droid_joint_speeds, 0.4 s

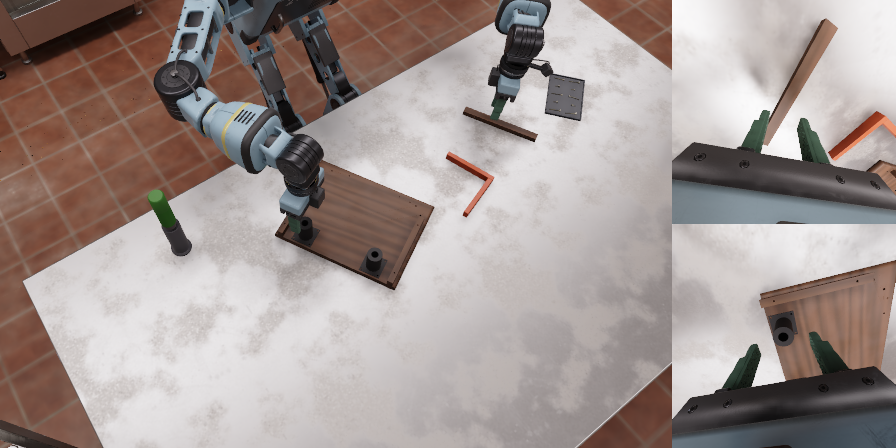R joints 118 48 -82 72 -95 94 -5, 614 -388 871, 0 0 -100, -47 88 0, 68. L joints 109 37 -79 80 83 -84 -96, 614 211 812, 6 -15 -99, 66 -74 15, 40. Torso joints 337. Base. Camera 1158 -704 1961, -39 29 -88, 59 81 1

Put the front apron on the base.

[0.01, 0.00, 0.00, 0.00, 0.00, 0.01, 0.00, 0.38, 0.09, -0.13, -0.19, 0.06, -0.07, -0.21, -0.33, 0.64, -0.003, 0.000, 0.000, 0.000]
